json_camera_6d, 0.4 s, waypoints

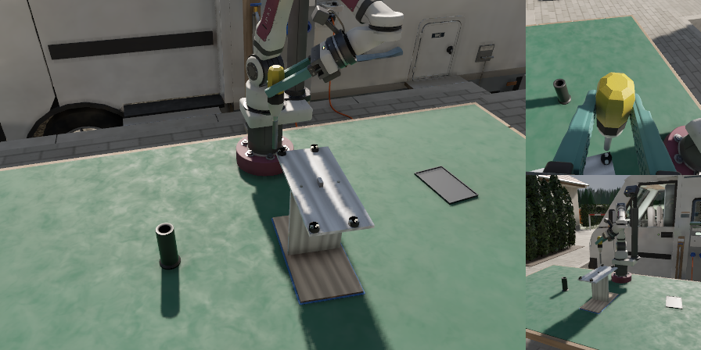R 20 -180 919, -84 38 38, 10 -58 81, 33. Camera 745, 0 -81 -58
{"arm": {"position": [0.020, -0.180, 0.919], "rotation": [-0.530, -0.719, -0.449, 0.099, -0.578, 0.810], "gripper": 0.033}}

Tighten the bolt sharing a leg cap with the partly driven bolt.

{"arm": {"position": [0.030, -0.179, 0.920], "rotation": [-0.529, -0.720, -0.449, 0.099, -0.578, 0.810], "gripper": 0.000}}
